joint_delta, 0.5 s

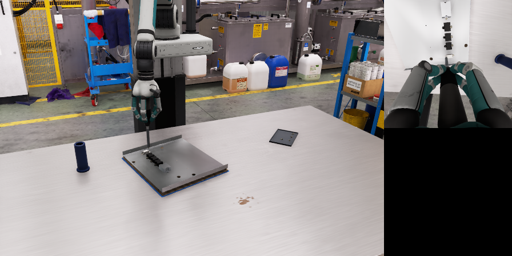R joints 26 39 108 -2 27 111, 532 -235 164, 7 -5 -100, -72 -69 -2, 21, tips 0 -20 146, 19 -5 146, 10 15 146, -11 15 146, -18 -6 146. Torso joints 780. Base. Camera 1704 -528 650, -85 35 -40, 38 93 0

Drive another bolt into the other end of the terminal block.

R498512496499492503504t502532477i456512457m475463458r524467465l540513463 B500500500
